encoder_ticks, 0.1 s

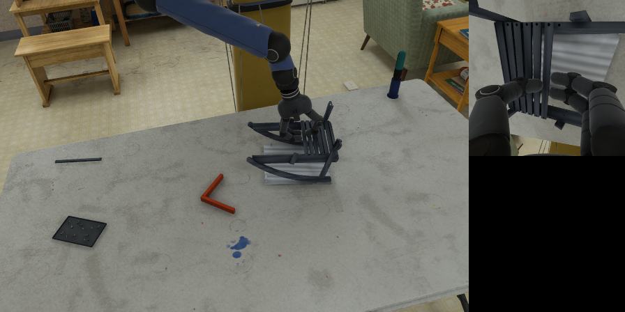R joints 82 34 -103 91 -58 -2 -110, 819 -101 130, 7 26 -96, -25 -93 -27, 11, tips 0 -18 159, 15 16 160, -15 16 160. Torso joints 839. Base. Camera 1864 -512 1038, -74 11 -66, 21 97 -7
2979,2434,881,3082,1384,2025,800,11,0,-18,159,15,16,160,-15,16,160,839,0,0,2048

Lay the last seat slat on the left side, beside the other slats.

2982,2436,882,3085,1381,2026,802,11,0,-18,158,15,16,160,-15,16,160,840,0,0,2048
